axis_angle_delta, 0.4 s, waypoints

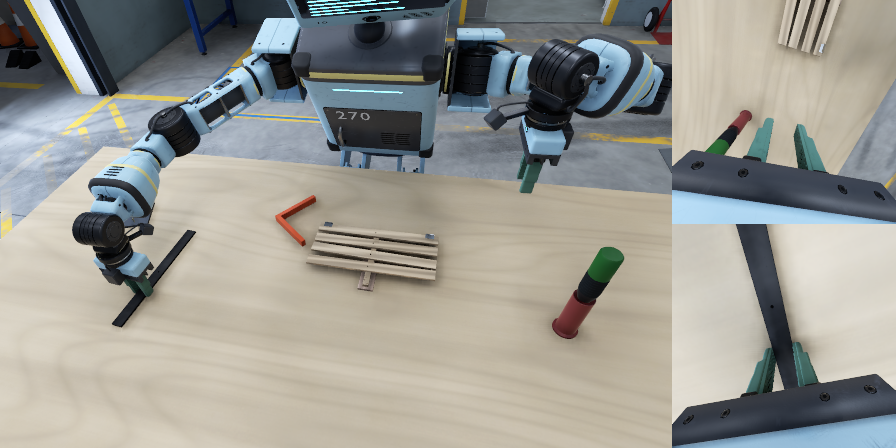R 633 -478 13, 0 0 -100, 8 100 0, 25. L 431 342 283, 1 0 -100, -100 -3 -1, 30. Base. Camera 1065 166 767, -68 -21 -70, -23 97 -7

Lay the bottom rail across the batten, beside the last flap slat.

right position: -0.1 0.6 3.1; rotation: 0.40 -0.65 -0.65 0.6; gripper: 0.0
left rotation: -0.13 0.15 -0.98 0.5
base: 0.0 0.0 0.0
